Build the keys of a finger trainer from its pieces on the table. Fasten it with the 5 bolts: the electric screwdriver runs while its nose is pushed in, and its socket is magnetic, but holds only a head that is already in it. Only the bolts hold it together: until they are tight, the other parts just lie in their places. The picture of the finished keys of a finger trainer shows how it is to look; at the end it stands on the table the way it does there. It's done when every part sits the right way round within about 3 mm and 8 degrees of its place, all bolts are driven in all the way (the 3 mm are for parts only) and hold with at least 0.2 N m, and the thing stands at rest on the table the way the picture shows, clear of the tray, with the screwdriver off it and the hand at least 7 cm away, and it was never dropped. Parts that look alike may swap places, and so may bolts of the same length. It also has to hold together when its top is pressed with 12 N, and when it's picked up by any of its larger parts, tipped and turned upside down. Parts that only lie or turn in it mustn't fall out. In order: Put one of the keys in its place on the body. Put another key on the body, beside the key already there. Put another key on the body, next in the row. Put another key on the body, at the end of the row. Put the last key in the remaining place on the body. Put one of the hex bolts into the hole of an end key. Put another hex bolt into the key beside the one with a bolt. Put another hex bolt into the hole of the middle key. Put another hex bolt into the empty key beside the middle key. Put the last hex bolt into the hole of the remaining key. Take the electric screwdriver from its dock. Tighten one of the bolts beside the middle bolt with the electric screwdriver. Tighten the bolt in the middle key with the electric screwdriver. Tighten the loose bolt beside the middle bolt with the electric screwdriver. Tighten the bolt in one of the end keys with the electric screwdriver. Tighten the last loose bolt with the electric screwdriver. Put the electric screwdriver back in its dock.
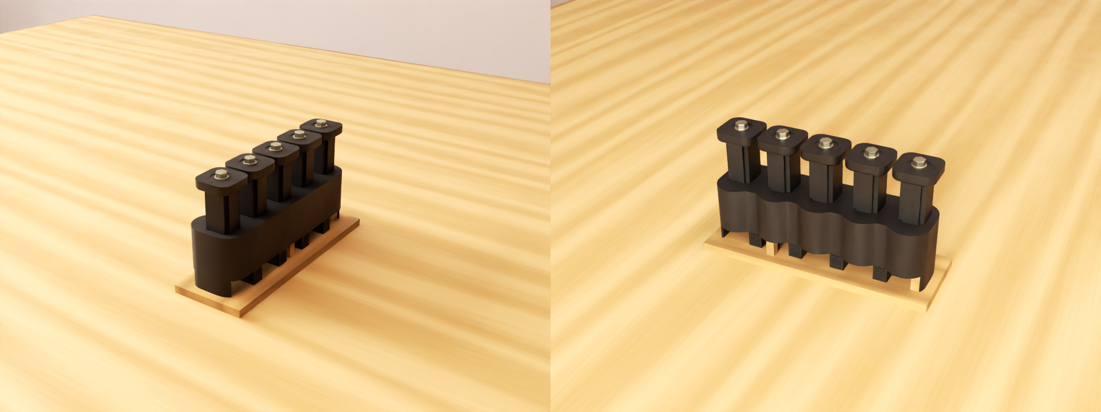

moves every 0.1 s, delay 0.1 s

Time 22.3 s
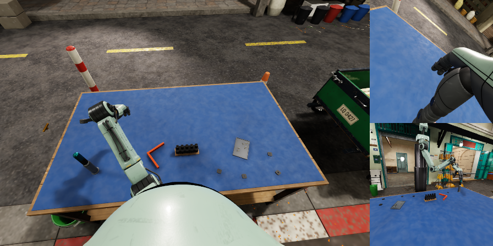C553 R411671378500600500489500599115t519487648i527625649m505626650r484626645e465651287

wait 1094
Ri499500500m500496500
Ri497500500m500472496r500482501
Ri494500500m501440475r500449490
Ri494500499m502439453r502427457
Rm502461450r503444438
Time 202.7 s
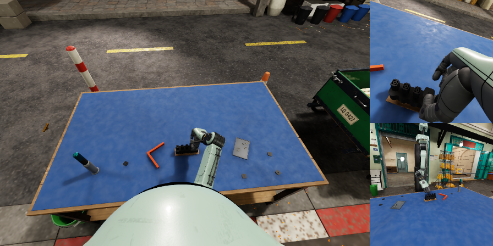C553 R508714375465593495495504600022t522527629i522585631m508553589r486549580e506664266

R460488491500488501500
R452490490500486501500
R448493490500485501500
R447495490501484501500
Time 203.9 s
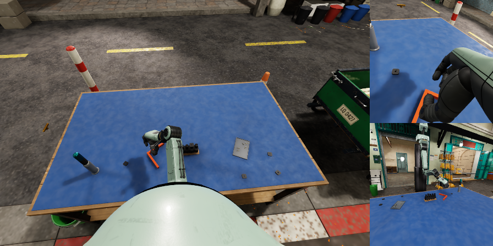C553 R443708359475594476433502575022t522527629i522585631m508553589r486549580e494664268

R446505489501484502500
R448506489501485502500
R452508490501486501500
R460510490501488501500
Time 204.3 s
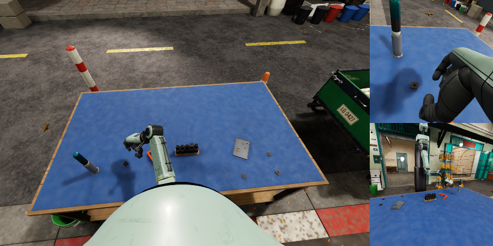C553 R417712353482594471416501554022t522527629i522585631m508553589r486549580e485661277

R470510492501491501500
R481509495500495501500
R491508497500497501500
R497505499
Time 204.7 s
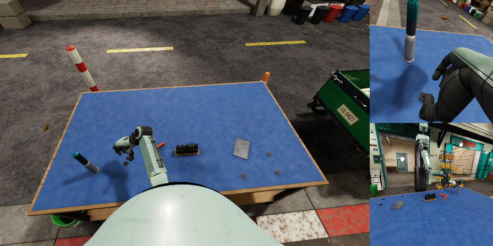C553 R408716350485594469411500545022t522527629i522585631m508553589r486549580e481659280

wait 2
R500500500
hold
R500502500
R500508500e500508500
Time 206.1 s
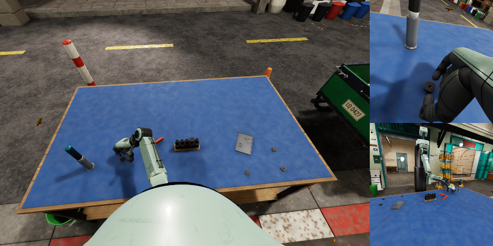C553 R408718350484594469411500545022t522527629i522585631m508553589r486549580e481658280

hold
hold
hold
hold
hold
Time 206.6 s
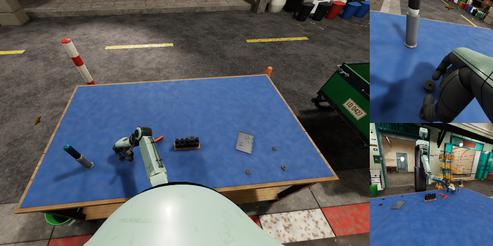C553 R408717350484594469411500545022t522527629i522585631m508553589r486549580e481659280

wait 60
R498501500
R493506503
R489511506
R490511505
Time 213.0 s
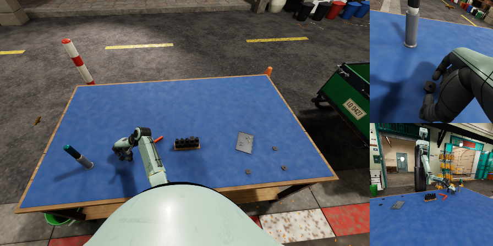C553 R406719351484594469411500545022t522527629i522585631m508553589r486549580e480658281

R493509504
R496507501
R498504500
R500502500
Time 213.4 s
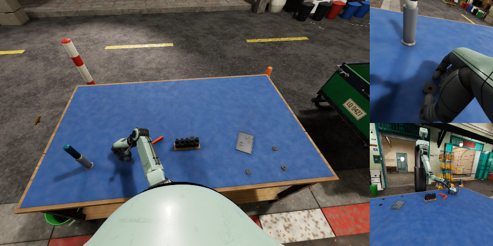C553 R403723352484594469411500545022t522527629i522585631m508553589r486549580e478656284

hold
R501501500
hold
hold
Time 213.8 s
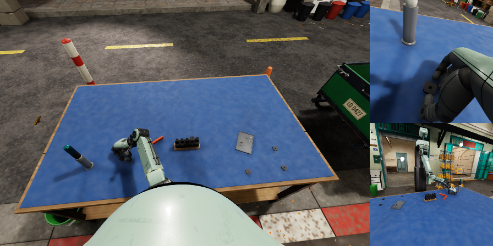C553 R403723352484594469411500545022t522527629i522585631m508553589r486549580e478656284

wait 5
Rt500501500i500498500
Rt500505500i501495500
Rt500508500i501492500
Rt500510500i501495500
Ri501495500
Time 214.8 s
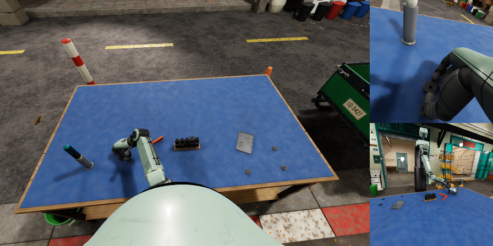C553 R403723352484594469411500545014t522533629i523579631m508553589r486549580e478657284

Rt500495500i500499500
Rt500496499i500496498m500500498r500500498
Rm500500496r500500496
Rt500502499i500496499
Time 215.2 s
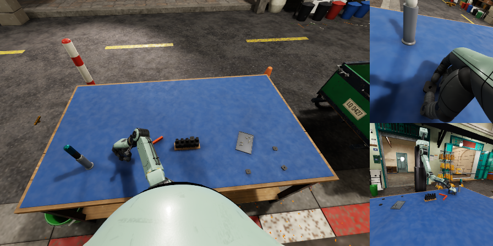C553 R403723352484594469411500545013t522532628i524576630m508553588r486549579e478657284

Rt500503499m500500496r500500496
R500500500i500497500m500500496r500500497
Rt500503499i500496499m500500496r500500497
Ri501495499m500500496r500501497
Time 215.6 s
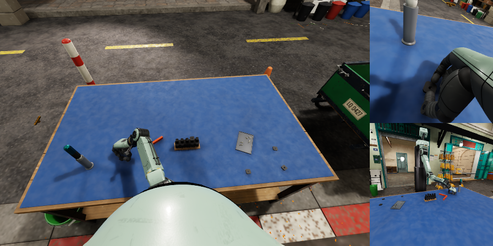C553 R403723353484594469411500545011t522534628i524575630m508553583r486549574e478657284

Rm500500496r500501497
Rr500501497
Rm500501497r500501497
Rr500501498
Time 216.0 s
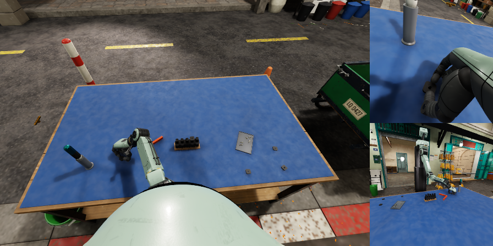C553 R403723353484594469411499545011t523534629i524575631m508553578r486550570e478657284

Rr500501499
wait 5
R500494500
R501484500
R505472501500502499500
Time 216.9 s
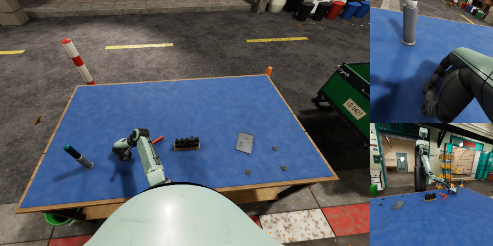C553 R403722353484594469411500545011t523534629i524575631m508554577r486551568e478657284

R512464502500503499500
R521462504500505499500
R531463506499508499500
R538468508499510499500i501495497
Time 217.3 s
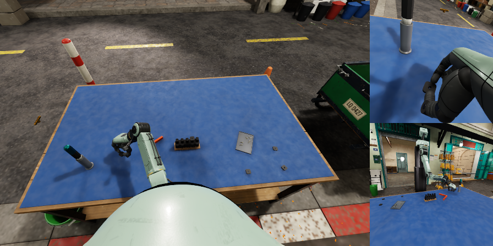C553 R408708354484594471413500550011t523534629i524575631m508554577r486551568e481659281

R543473510499511498500
R547478510498512498500
R548482510499513498500
R549486510499513498500
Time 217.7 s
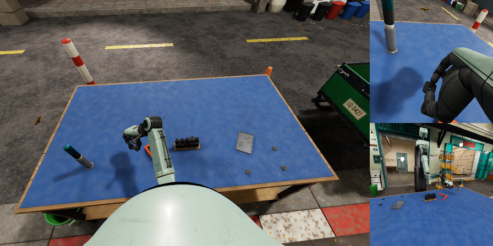C553 R427695358480594473423502564011t523534629i524575631m508554577r486551568e488661277

R549489510499513497500
R550492511499514497500
R550494511499514497500
R550494511499513498500t500502499
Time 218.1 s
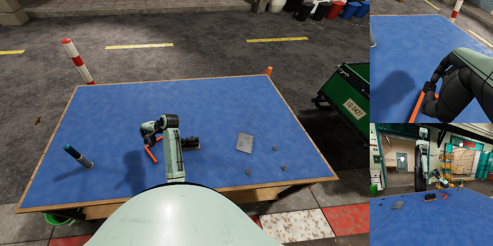C553 R448690363478595477438504579011t523534629i524575631m508554577r486551568e494662274

R551495511499513498500
R552498510499514497500
R552500509500514497500
R552502510500514497500
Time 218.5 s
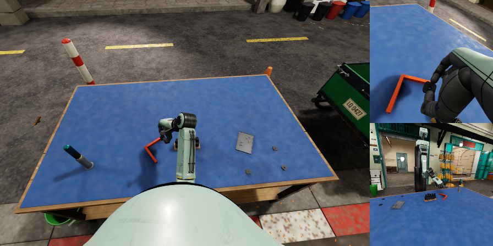C553 R471688368476595481456507590011t523534629i524575630m508554577r486551568e499663273

R552504511499514497500
R550508511499513497500
R548512510500513497500
R541515508500511498500
